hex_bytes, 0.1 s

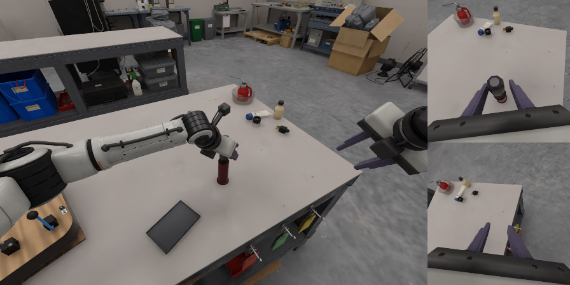R 355 344 345, 7 85 53, 56 41 -72, 50. L 43 457 474, 32 80 52, 85 1 -53, 60. Base. Camera 600, 0 65 76, 100 0 0

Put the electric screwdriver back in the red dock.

8008008008008008009CE80080080080080080088A800800800
